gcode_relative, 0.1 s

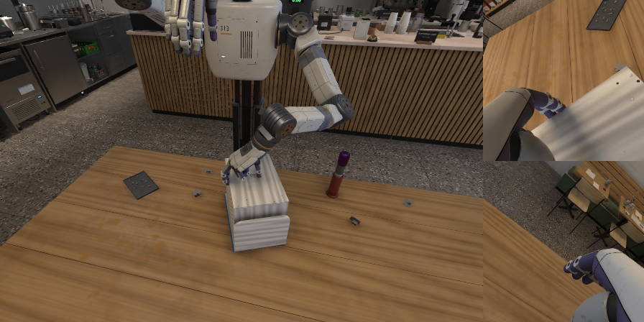R 611 48 604, 0 0 -100, 100 0 0, 96, tips 15 -12 123, 21 106 124, 4 106 125, -13 107 122, -28 104 102. L 549 117 204, -8 7 -99, -37 92 10, 86, tips 15 -1 125, 24 -102 125, 7 -102 125, -10 -43 55, -21 -42 51. Base. Camera 1101 231 712, -77 -17 -62, -22 98 0

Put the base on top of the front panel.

T2 G91 G1 X0.0 Y0.0 Z0.0 A0.0 B0.0 C0.0 S90.3
T2 M100 (thumb) -0.1 0.9 0.0
